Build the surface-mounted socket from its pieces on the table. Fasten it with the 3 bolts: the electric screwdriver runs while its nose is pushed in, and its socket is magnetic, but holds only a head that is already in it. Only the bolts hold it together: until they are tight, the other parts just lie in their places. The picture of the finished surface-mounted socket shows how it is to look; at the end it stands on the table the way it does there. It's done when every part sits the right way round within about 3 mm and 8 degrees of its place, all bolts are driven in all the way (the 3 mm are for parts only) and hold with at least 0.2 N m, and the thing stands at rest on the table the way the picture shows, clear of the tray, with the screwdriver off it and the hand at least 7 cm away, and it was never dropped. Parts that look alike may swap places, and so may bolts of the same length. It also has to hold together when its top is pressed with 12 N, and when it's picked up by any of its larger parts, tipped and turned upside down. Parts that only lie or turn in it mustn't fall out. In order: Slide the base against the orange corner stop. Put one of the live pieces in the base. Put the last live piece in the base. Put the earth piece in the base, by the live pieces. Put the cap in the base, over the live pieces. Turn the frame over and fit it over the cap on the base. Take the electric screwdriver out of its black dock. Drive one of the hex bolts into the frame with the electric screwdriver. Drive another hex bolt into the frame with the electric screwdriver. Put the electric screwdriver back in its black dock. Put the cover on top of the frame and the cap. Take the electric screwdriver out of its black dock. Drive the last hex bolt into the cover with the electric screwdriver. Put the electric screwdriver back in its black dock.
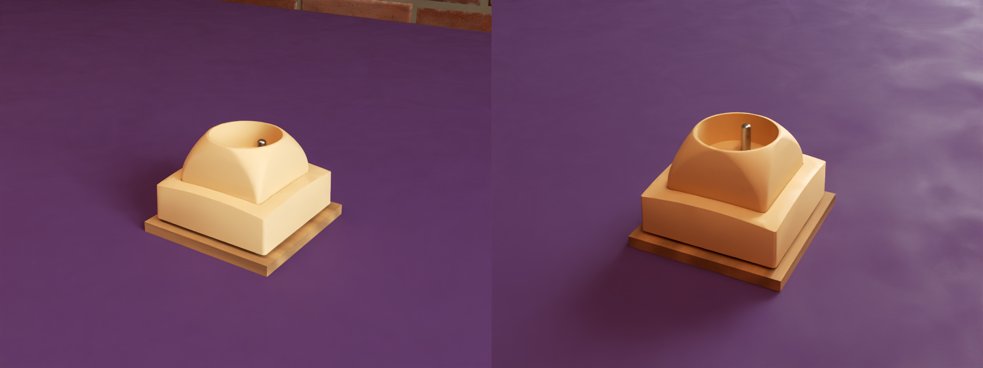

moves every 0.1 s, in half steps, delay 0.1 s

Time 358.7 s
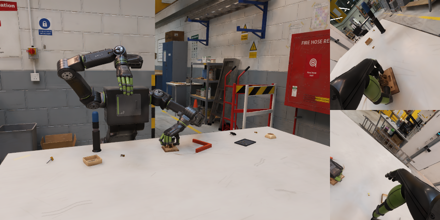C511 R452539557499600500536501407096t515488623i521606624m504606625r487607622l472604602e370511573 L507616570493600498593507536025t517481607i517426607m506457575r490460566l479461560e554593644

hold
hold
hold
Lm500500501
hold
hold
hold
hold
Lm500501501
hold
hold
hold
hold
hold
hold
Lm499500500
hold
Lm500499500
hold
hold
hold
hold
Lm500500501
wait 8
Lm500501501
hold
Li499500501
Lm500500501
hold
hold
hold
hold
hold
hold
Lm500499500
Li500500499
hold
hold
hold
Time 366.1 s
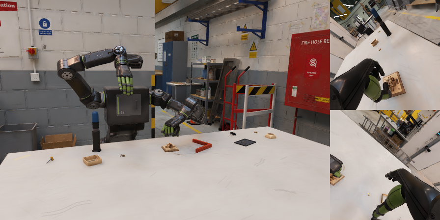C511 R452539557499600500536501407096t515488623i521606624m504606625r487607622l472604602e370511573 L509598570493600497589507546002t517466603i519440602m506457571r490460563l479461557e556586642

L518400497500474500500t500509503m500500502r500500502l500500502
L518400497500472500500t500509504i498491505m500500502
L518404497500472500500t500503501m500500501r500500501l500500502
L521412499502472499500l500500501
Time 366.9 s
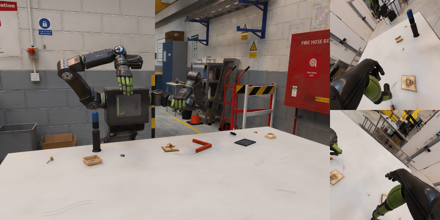C511 R452539557499600501536501407096t515488623i521606624m504606625r487607622l472604602e370512573 L519566568496600495560507580015t517474606i517432608m506457574r490460566l479461559e560568641

L526496497500464500500
L527502498500464500500
L527498498499464498500
L523498500499464498500
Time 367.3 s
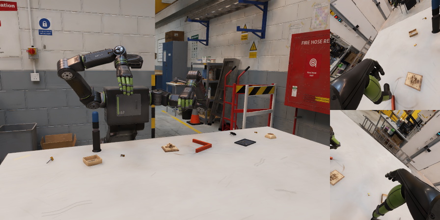C511 R452539557499600501536501407096t515488623i521606624m504606625r487607622l472604602e370511573 L526566568497600494536507593015t517474606i517432608m506457574r490460566l479461559e561567645

L525498499500464500500
L525498499500464500500
L525498499500464500500
L527496498499464498500
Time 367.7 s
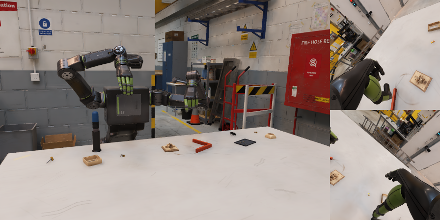C511 R452539557499600500536501407096t515488623i521606624m504606625r487607622l472604602e370511573 L532566567499600493510507599015t517474606i517432608m506457574r490460566l479461559e562566648

L527496498499464498500
L527498498500464500500
L527498498500464500500
L527498498501464497500
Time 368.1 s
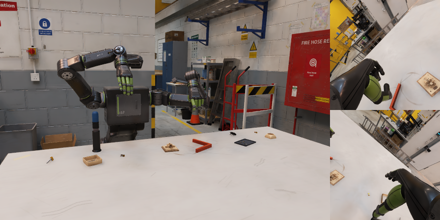C511 R452539557499600500536501407096t515488623i521606624m504606625r487607622l472604602e370511573 L539566566501600493483507598015t517474606i517432608m506457574r490460566l479461559e563565648

L525500497499464498500
L525504497500464500500
L525520497500464500500
L525538497500464500500
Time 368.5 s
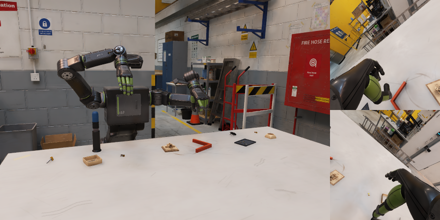C511 R452539557499600500536501407096t515488623i521606624m504606625r487607622l472604602e370511573 L545568566503600493457507590015t517474606i517432608m506457574r490460566l479461559e562564647

L525556499501464497500
L527566498501464497500
L525570497500464500500
L522568496500466500500
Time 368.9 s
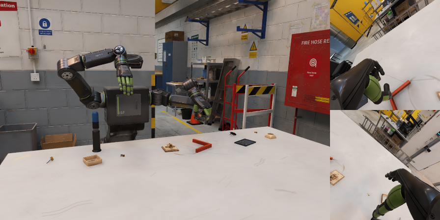C511 R452539557499600500536501407096t515488623i521606624m504606625r487607622l472604602e370511573 L551582565504600495434507575015t517474606i517432608m506457574r490460566l479461559e562570648

L516556498499474498500
L512538498499482498500
L506518500
hold
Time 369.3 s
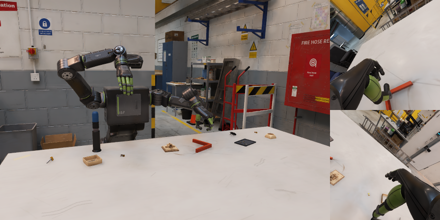C511 R452539557499600500536501407096t515488623i521606624m504606625r487607622l472604602e370511573 L554592564506600495424507565015t517474606i517432608m506457574r490460566l479461559e562573648

L498498501500498500500
L496496501
hold
hold
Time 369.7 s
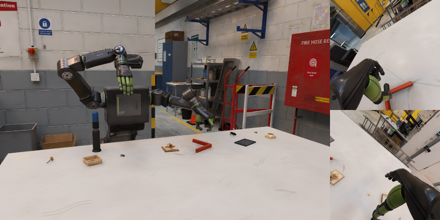C511 R452539557499600500536501407096t515488623i521606624m504606625r487607622l472604602e370511573 L554592564506600495423507564015t517474606i517432608m506457574r490460566l479461559e561574648

B500498500
B499492500
B497482500
B496472500
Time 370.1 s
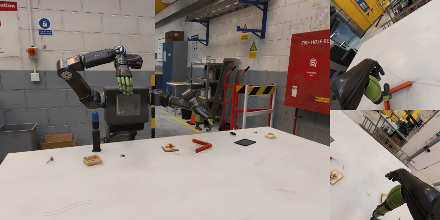C511 R450539556499600500536501407096t515488623i521606624m504606625r487607622l472604602e366511572 L551592564505600495423507564015t517474606i517432608m506457574r490460566l479461559e558573647

B495464500
B493456500
B492449500
B492443501
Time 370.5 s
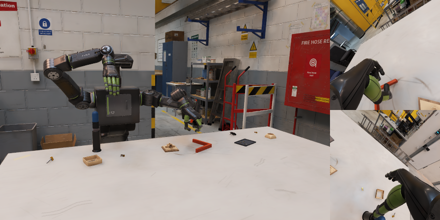C511 R431539552499600500536501407096t515488623i521606624m504606625r487607622l472604602e347511568 L532592560506600495424507564015t517474606i517432608m506457574r490460566l479461559e540573643

B491438501
B490434500
B490432500
B490431500
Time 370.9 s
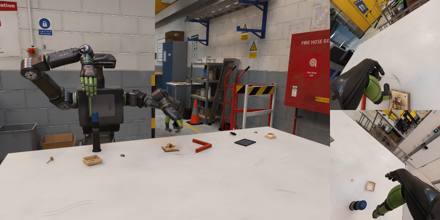C511 R403539546499600500536501407096t515488623i521606624m504606625r487607622l472604602e320511562 L505592553506600495423507564015t517474606i517432608m506457574r490460566l479461559e512573637

B490432500
B491433500
B491436501
B491441501
